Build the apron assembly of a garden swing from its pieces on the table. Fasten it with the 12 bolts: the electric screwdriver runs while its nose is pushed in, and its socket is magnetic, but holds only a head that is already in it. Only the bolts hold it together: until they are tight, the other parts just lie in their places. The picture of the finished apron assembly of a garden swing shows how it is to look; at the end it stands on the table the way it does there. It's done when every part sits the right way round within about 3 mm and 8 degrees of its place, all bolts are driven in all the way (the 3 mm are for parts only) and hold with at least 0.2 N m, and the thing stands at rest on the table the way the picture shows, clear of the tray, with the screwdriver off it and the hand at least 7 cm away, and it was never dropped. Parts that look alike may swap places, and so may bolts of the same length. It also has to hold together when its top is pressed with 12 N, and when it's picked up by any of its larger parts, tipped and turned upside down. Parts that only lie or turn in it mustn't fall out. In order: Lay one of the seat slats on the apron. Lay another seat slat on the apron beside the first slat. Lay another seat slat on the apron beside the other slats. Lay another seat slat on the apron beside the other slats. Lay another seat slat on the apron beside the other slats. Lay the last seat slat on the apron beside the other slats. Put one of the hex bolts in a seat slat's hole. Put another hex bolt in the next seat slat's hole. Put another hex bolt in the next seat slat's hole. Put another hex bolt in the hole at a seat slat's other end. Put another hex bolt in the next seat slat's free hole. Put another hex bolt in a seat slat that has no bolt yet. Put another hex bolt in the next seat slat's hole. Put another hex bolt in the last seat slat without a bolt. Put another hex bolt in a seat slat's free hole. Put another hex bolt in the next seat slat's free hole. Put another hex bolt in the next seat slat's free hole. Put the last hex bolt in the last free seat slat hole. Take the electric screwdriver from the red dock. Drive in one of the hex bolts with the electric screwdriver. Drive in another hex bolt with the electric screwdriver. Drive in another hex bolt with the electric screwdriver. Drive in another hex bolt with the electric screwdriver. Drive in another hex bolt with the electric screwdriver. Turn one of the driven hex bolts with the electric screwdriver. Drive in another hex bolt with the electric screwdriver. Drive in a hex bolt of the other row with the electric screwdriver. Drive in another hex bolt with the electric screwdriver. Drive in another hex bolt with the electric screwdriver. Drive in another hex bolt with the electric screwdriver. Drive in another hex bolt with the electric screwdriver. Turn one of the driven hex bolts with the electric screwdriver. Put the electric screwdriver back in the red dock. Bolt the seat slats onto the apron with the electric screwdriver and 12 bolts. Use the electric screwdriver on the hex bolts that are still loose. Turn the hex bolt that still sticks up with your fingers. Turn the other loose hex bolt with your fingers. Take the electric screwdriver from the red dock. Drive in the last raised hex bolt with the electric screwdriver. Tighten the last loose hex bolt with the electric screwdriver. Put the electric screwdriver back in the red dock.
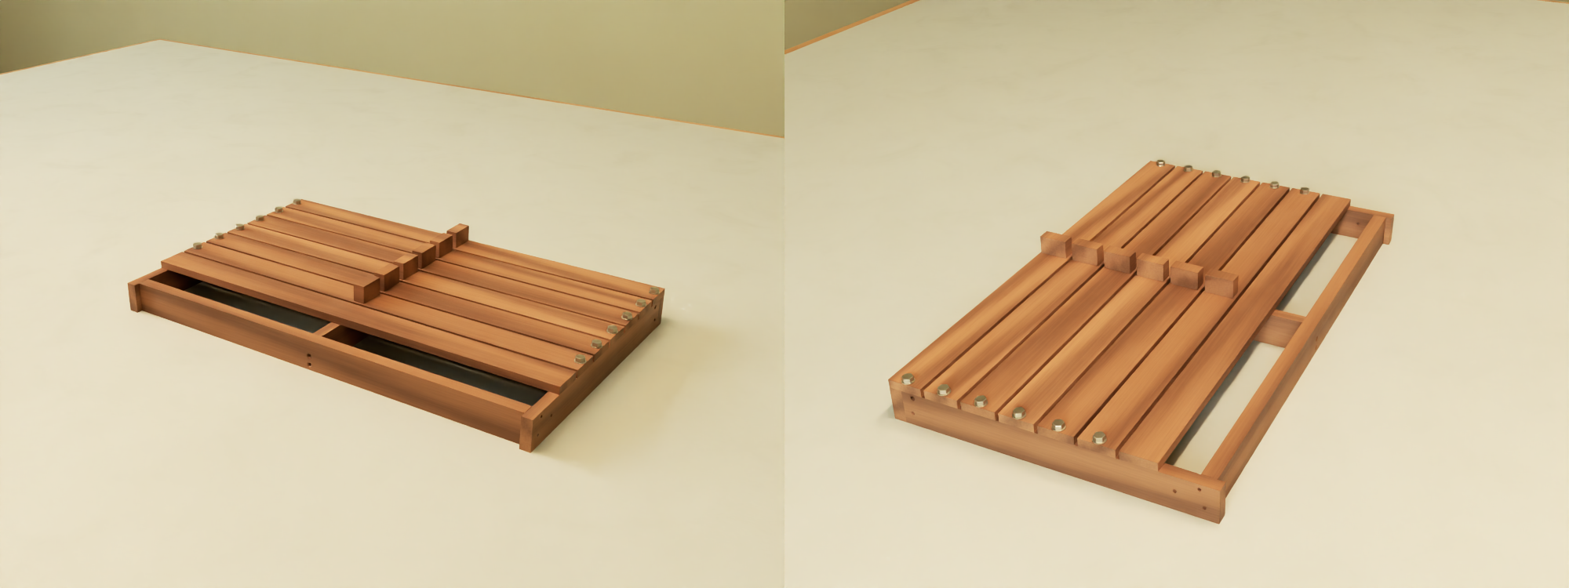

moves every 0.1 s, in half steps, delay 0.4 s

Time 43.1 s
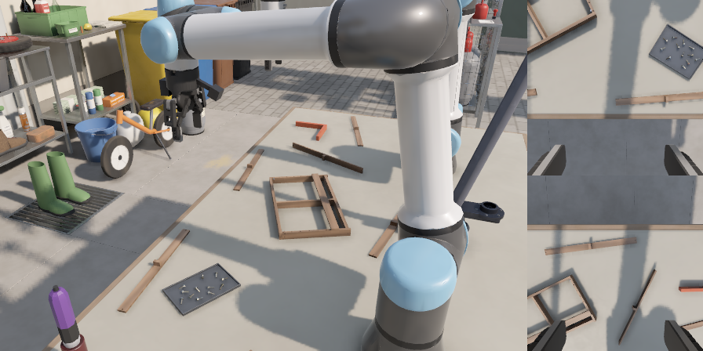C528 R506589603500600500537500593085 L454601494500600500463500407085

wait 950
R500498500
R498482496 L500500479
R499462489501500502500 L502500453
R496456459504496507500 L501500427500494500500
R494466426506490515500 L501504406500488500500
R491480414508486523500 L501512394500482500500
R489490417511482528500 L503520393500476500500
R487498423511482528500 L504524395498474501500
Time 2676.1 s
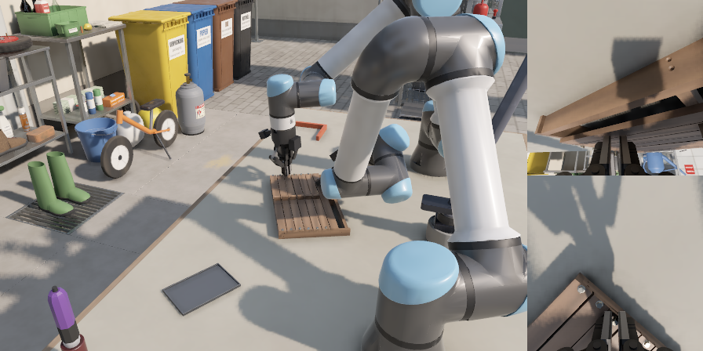C528 R516662564508599508566489575006 L541662546441568544440501420008

hold
hold
R504506503500512500500
R504506503503526501500
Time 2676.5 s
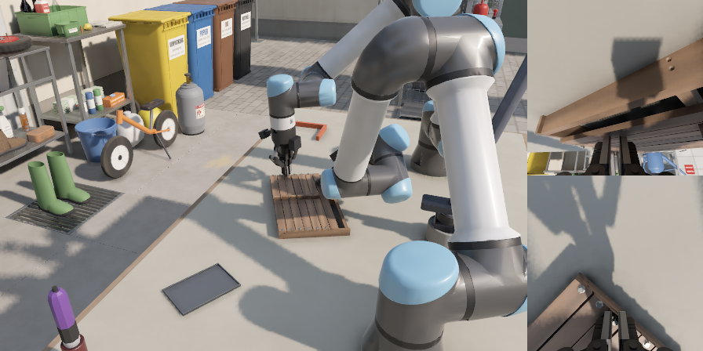C528 R516662564508599508566489575006 L541662546441568544440501420008

R503506501503534501500
R503506501503536501500
R504506503503536501500
R504506503504536503500
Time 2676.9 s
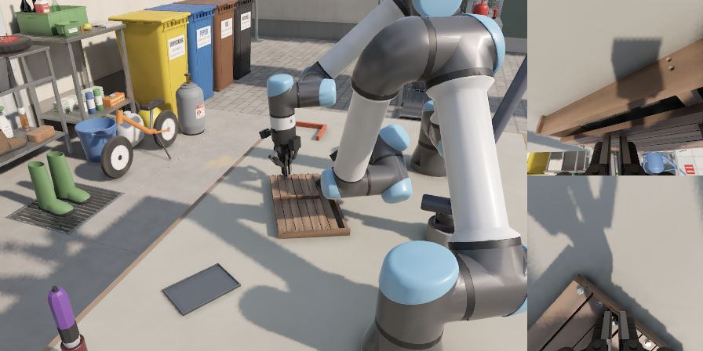C528 R516662564508599507572489568006 L541662546441568544440501420008

R503506501504536503500
R503506501503536501500
R503506501503536501500
R504506503502536504500
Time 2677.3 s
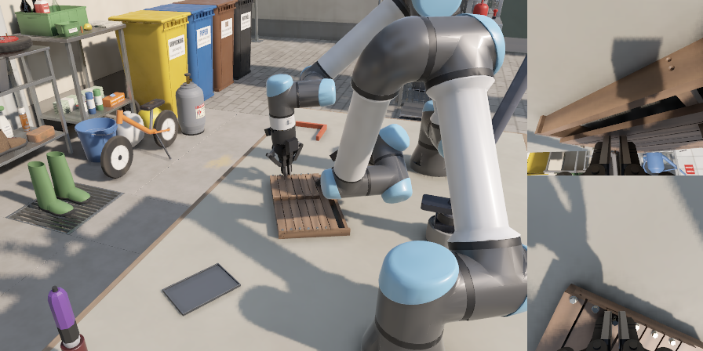C528 R516662564508599507588489546006 L541662546441568544440501420008

R504506503502536504500
R503506501503536501500
R503506501503536501500
R503506501504536503500
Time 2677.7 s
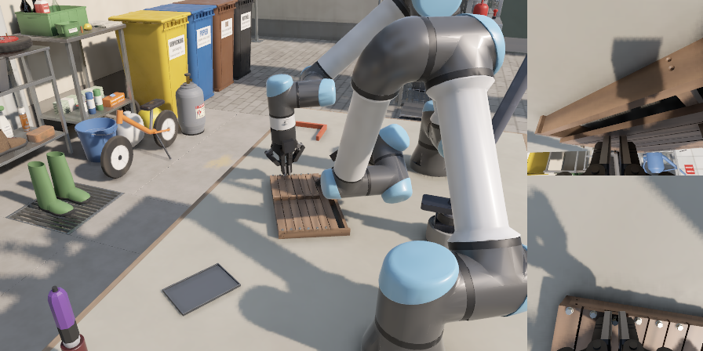C528 R516662564508599507597491521006 L541662546441568544440501420008

R504506503504536503500
R503506501503536501500
R503506501502524499500
R503506501500510500500
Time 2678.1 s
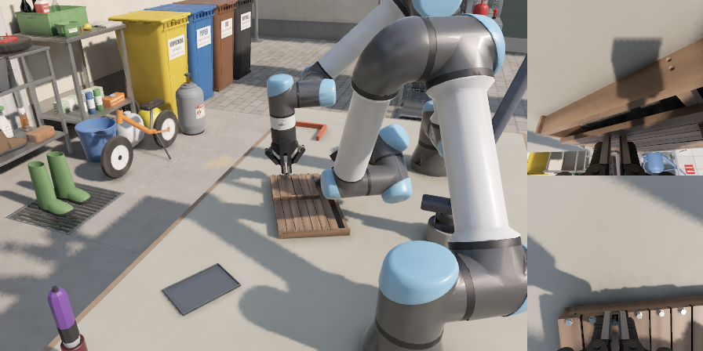C528 R516662564508599507600493494006 L541662546441568544440501420008

R504506503500502500500
hold
hold
hold
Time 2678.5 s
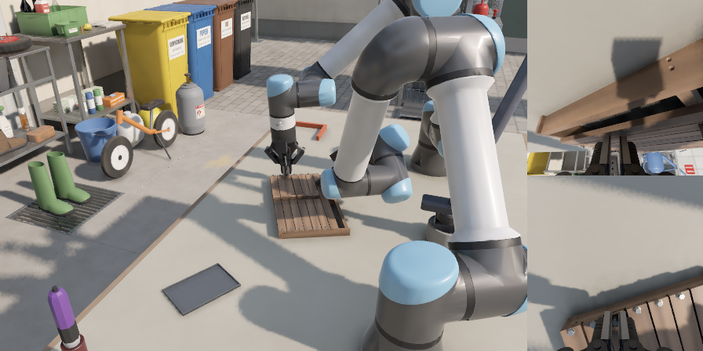C528 R516662564508599507597494477006 L541662546441568544440501420008

hold
hold
hold
hold
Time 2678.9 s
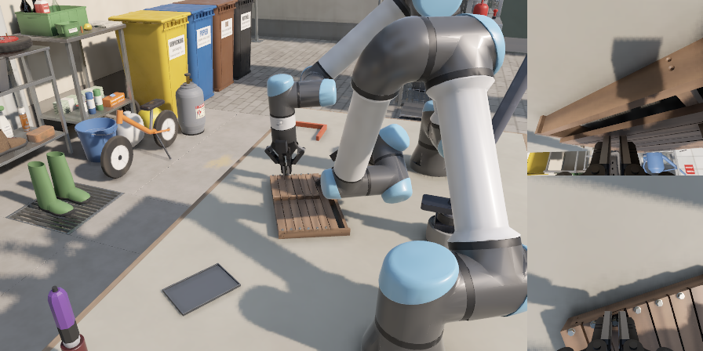C528 R516662564508599507597494477006 L541662546441568544440501420008

hold
hold
hold
hold
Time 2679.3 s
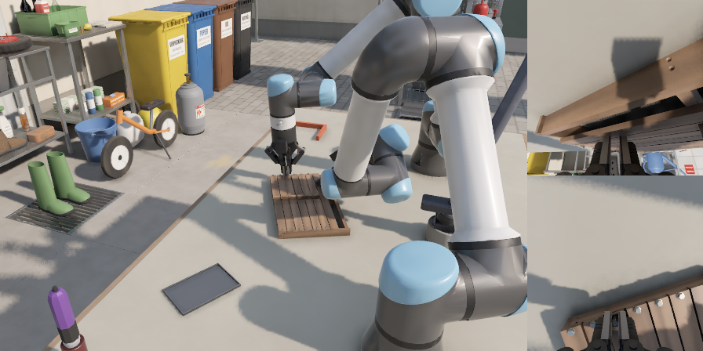C528 R516662564508599507597494477006 L541662546441568544440501420008

hold
hold
hold
hold
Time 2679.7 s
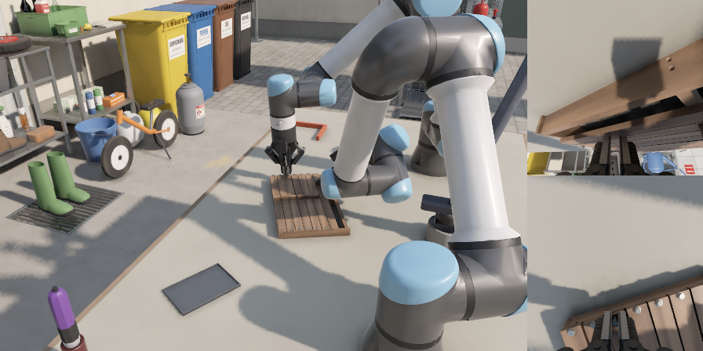C528 R516662564508599507597494477006 L541662546441568544440501420008

hold
R503506501502510499500
R503506501503526501500
R503506501503534501500
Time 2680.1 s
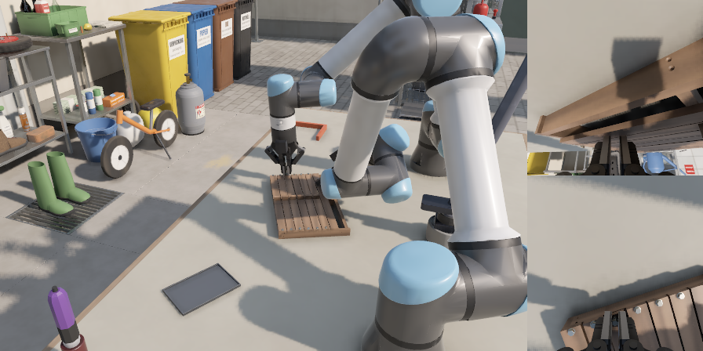C528 R516662564508599507597494477006 L541662546441568544440501420008

R504506503501536502500
R504506503501536502500
R503506501503536501500
R503506501504536500500
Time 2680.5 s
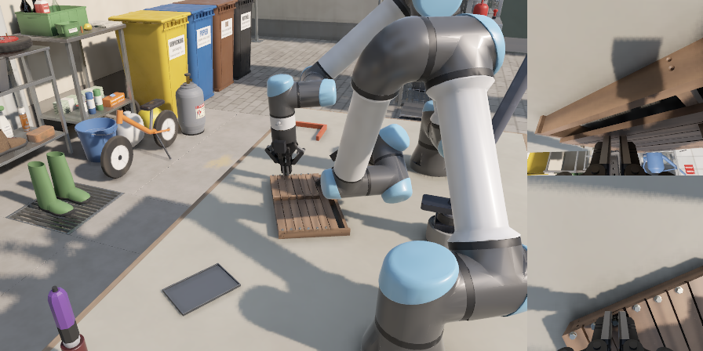C528 R516662564508599507592495462006 L541662546441568544440501420008

R503506501504536503500
R503506501504536503500
R503506501503536501500
R503506501501536502500
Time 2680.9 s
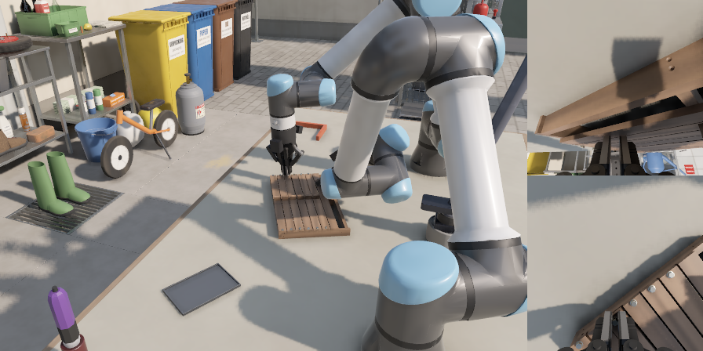C528 R516662564508599507579498439006 L541662546441568544440501420008

R503506501501536502500
R503506501503536501500
R503506501503536501500
R503506501504536503500
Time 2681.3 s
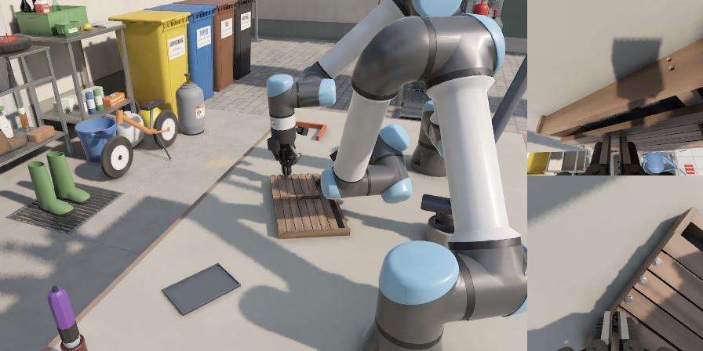C528 R516662564508599507560501420006 L541662546441568544440501420008

R503506501504536503500
R503506501501526502500
R503506501500512500500
hold
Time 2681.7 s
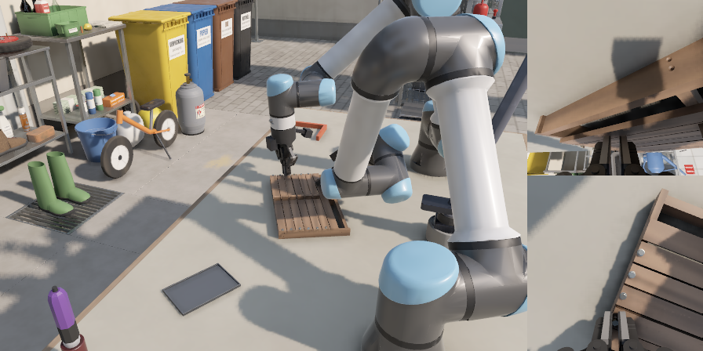C528 R516662564508599507537503407006 L541662546441568544440501420008

hold
hold
hold
hold
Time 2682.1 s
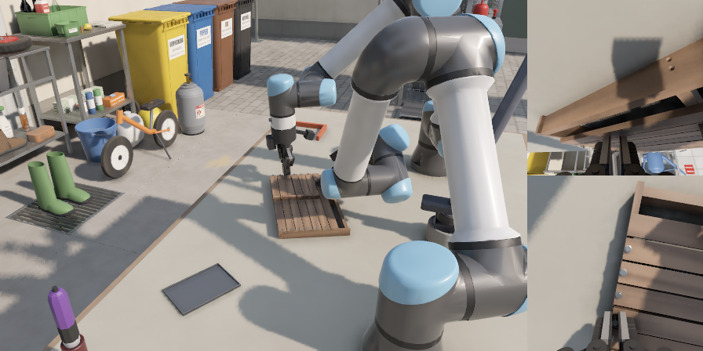C528 R516662564508599507525505403006 L541662546441568544440501420008

hold
hold
hold
hold
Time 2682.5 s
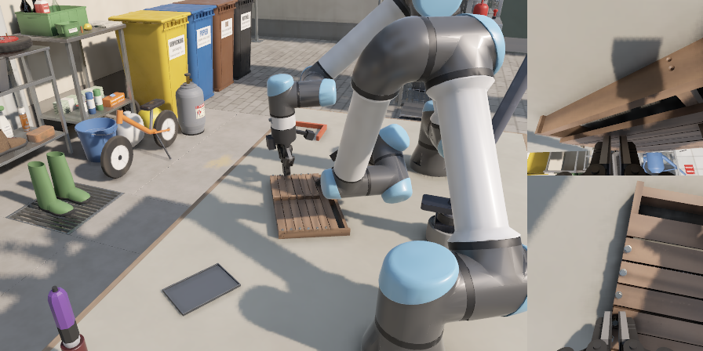C528 R516662564508599507525505403006 L541662546441568544440501420008

hold
hold
hold
hold
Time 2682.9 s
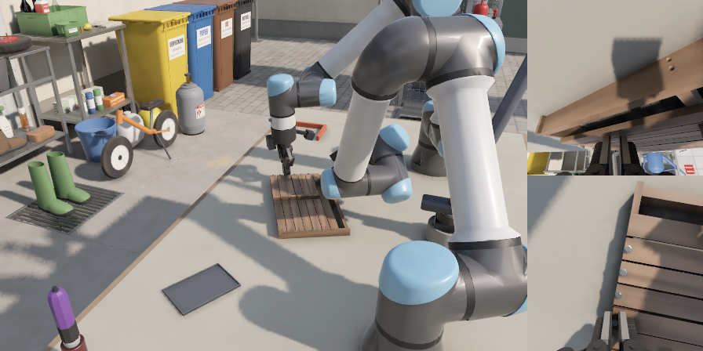C528 R516662564508599507525505403006 L541662546441568544440501420008

hold
hold
hold
hold
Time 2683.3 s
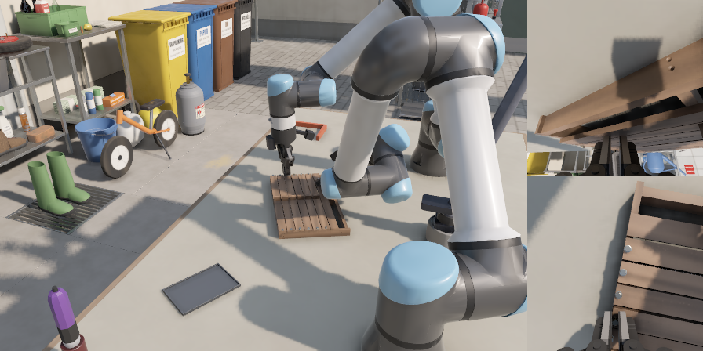C528 R516662564508599507525505403006 L541662546441568544440501420008

hold
hold
hold
hold
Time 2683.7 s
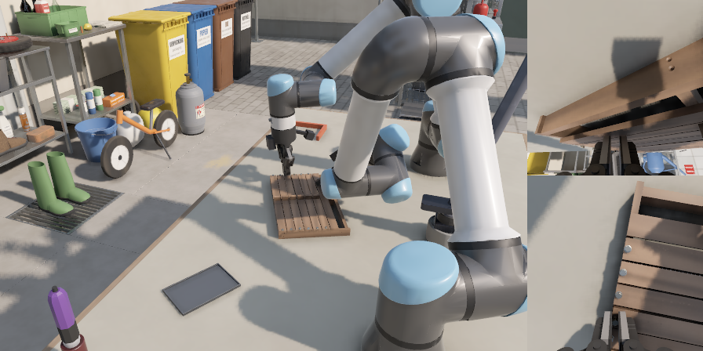C528 R516662564508599507525505403006 L541662546441568544440501420008

hold
hold
hold
hold
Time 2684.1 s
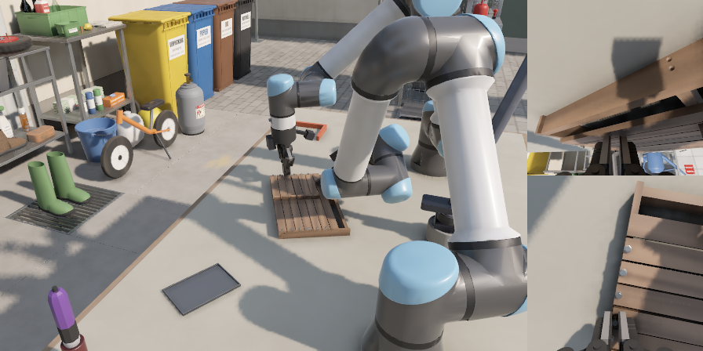C528 R516662564508599507525505403006 L541662546441568544440501420008

hold
hold
hold
hold
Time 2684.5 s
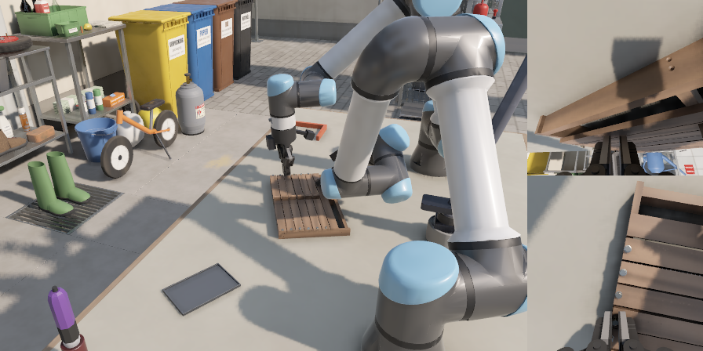C528 R516662564508599507525505403006 L541662546441568544440501420008

hold
hold
hold
hold
